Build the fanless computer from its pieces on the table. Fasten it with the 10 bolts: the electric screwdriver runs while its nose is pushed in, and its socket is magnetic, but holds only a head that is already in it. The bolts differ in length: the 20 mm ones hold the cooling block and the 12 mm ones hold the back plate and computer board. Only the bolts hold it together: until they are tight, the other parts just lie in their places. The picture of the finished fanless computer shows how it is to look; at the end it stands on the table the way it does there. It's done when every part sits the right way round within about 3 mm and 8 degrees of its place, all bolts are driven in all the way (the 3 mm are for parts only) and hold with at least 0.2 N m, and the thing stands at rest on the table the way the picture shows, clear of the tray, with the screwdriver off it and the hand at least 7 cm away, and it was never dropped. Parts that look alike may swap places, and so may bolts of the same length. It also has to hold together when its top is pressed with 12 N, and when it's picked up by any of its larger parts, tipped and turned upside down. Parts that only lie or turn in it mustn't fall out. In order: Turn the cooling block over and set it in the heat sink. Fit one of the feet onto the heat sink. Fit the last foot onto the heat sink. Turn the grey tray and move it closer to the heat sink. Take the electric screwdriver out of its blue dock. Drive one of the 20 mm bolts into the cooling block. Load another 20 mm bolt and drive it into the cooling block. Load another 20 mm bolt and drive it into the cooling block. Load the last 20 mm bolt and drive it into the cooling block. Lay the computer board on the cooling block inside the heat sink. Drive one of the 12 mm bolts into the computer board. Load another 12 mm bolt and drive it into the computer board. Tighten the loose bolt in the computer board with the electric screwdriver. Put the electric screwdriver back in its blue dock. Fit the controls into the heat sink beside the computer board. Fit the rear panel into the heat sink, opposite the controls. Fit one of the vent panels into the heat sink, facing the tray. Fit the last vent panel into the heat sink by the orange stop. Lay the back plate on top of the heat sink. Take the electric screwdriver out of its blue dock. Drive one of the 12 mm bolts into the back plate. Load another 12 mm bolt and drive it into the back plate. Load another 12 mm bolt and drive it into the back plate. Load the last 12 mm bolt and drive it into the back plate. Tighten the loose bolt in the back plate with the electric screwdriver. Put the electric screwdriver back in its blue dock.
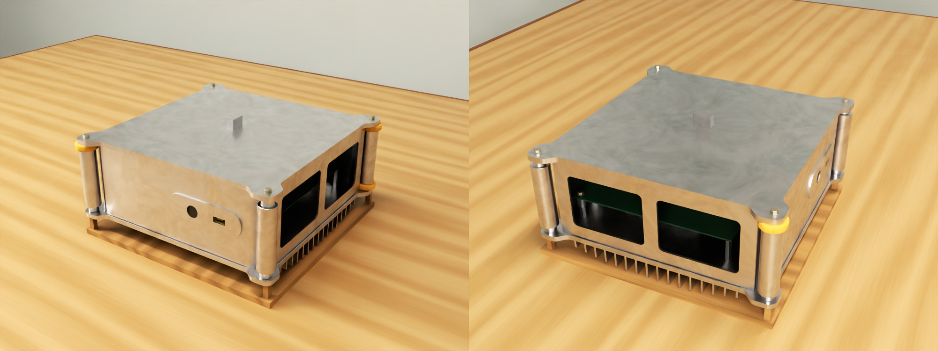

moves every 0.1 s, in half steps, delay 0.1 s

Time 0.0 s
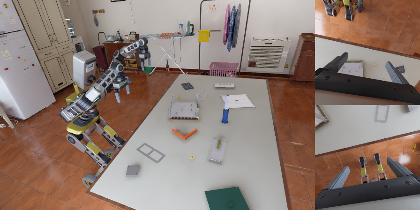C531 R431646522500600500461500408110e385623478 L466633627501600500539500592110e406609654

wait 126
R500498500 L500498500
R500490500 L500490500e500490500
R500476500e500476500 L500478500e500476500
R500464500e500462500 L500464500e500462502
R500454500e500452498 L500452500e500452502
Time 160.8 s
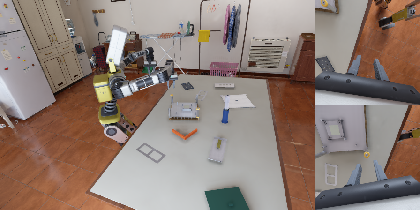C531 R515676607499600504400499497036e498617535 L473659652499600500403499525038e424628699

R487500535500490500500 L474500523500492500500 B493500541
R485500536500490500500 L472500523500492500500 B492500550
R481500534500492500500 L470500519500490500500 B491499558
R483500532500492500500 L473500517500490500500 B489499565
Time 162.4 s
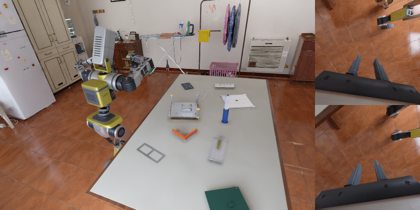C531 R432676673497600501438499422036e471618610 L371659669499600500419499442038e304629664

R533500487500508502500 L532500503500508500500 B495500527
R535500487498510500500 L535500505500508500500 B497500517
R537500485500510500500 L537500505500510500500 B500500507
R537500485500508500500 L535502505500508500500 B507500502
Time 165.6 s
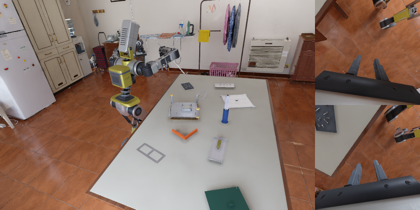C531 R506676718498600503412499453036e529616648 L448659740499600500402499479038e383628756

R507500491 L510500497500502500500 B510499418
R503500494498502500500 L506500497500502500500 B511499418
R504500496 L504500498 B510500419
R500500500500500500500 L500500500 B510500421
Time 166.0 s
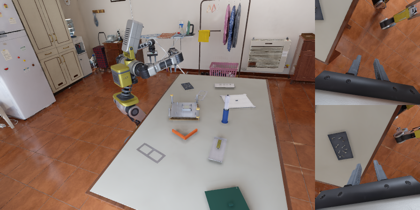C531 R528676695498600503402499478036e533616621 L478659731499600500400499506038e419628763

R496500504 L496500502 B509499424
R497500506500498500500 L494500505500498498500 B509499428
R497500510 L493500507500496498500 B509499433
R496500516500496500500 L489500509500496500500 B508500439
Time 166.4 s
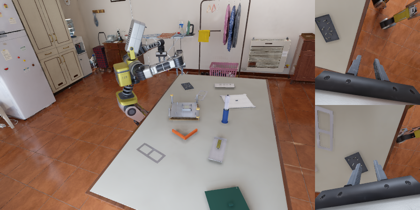C531 R542676672499600504400499501036e530616599 L502659718499600500404499528038e451628763

R494500521500494500500 L487500513500496500500 B507500445
R494500523500494500500 L486500517500494500500 B506500453
R494500527500494500500 L484500518500494500500 B505500461
R497500530500494500500 L482500520500492500500 B503500470
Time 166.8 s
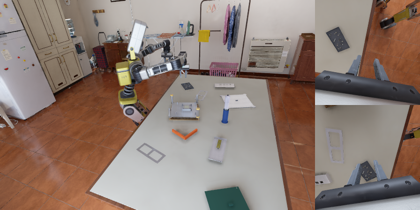C531 R548676657499600504401499514036e525616586 L514659708500600501409499541038e471628760

R495500533500492500500e501494530 L482500524500492500500 B502500479
R495500533500492500500 L480500526500492500500 B501500489
R495500535500492500500 L480500526500492500500
R497500530500492500500 L482500522500492500500
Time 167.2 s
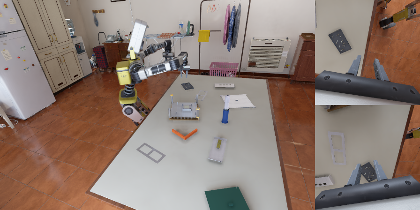C531 R549676655499600504401499515036e522616587 L516659707500600501409499542038e475628761

R498498522 L487498515
R499500510500498498500 L495500507500498500500
R498500504 L498500502
L498500502
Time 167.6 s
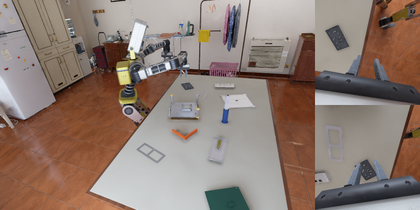C531 R548676660499600504401499511036e522616591 L513659711500600501408500538038e471628763

R500500502
hold
hold
hold
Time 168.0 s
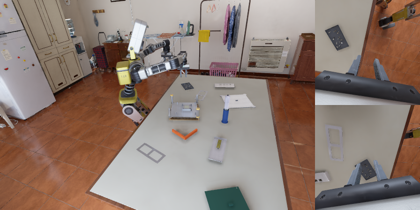C531 R548676661500600504401499511036e522616592 L513659711500600501408500538038e471628763

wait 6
R500498498 L500500500500498500505
R494494482500494500500 L506506497500484500500e500492500
R489488463500488500500 L514510495500468500503
R482480439500480498500 L523516492500448500500e511490493
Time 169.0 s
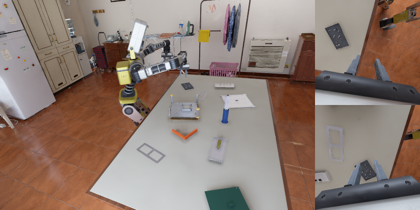C531 R547675658500600504400500508036e522615590 L514659711500600501405499531045e471627763

R477476422498472498500 L529522491500432500506
R474472414498470500500 L533522489500424498500
R474470412498470500500 L533522489500422498506
R474468410498468500500 L533524489500422500500
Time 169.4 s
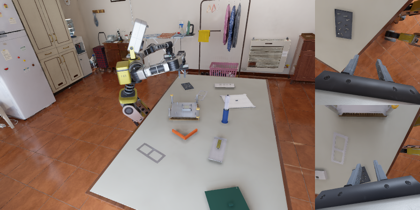C531 R543669642500600503401501489036e520612574 L520664708500600501402500481057e474627761

R474470410498468500500 L533526489500422500505
R471470408496468500500 L533526489500420498500
R471470408496468500500 L533526489500420498506
R471468408498468502500 L533526489500422500500e521502484
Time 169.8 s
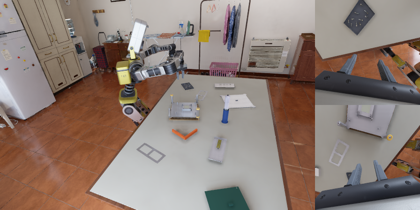C531 R537663622501600502406501465036e514611555 L527669706500600501430500429068e479629758

R473468408498468502500 L533524489500422500506
R474472412498470500500 L533522491500420498500
R475478422496474500500 L535524491500420498506
R483482443496482500500 L535522489500422500500
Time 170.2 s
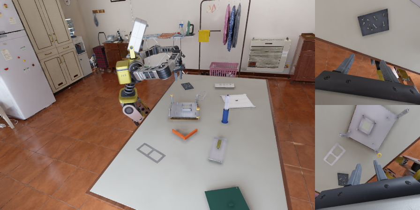C531 R531657603501600501416501445036e503612539 L535675704499600501481500402080e484630754

R489486465498488500500 L533524489500422500505
R495492484 L533524491500420498500
R498498496500498502500 L533524491500420498506
L533524491500422500500
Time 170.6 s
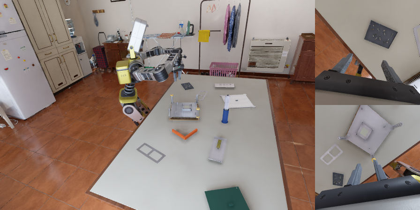C531 R529654597501600500421501439036e497613533 L542680702499600500539501408091e488632750

L533524489500422500506e520504478
Re498500502 L533522489500422500500
L535520491500422500506
L533522491500420498500
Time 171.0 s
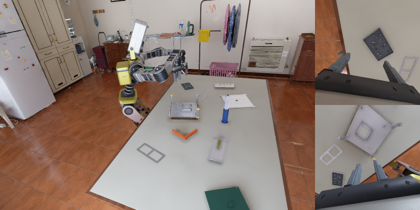C531 R529654597500600500421500439036e497614533 L549684700499600500584501445103e493634745

L531528489500422498505
L533524489500426500500
L531520491500432500500
L522516494500448500500
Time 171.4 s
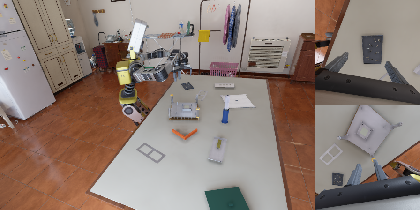C531 R529654597500600500421500439036e497613533 L556690697499600500600501499108e497636738

L514510495500468500500
L508504497500484498500
hold
L500500500
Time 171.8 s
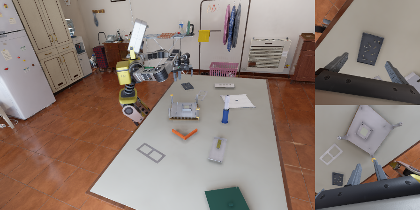C531 R529654597500600500421500439036e497613533 L559692697499600500598501521108e499637735

hold
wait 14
L500506500
L504522498
L508544497500502500500
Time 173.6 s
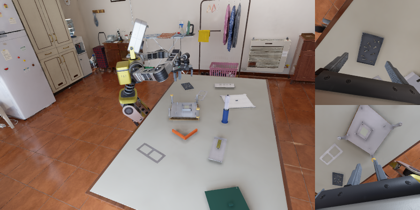C531 R529654597500600500421500439036e497613533 L559692696500600500598501521108e499637735

L512566497
L512576497500502500500
L508574497500502500500
L504562498
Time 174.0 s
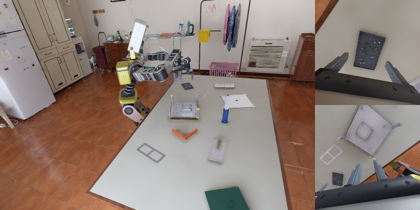C531 R529654597500600500421500439036e497613533 L561705696499600500598501520108e500643732

L502550500
L500536500
L500522498
L500510498
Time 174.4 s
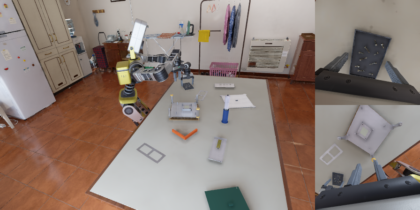C531 R529654597500600500421500439036e497613533 L562716696499600500598501519108e500648729

L500506500
L500506500
hold
hold
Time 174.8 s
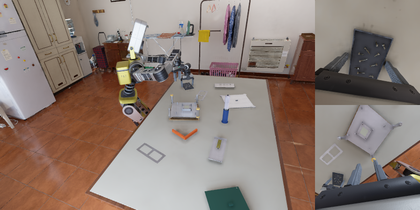C531 R529654597500600500421500439036e497613533 L562718696499600500598501519108e500649729

L500500500500500500472
hold
hold
hold
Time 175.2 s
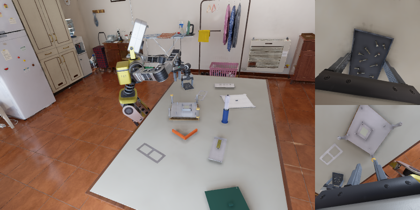C531 R529654597500600500421500439036e497613533 L562718695499600500598501519095e500649729

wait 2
L500498500
L500490502
L500478502
L502464502
L504450498
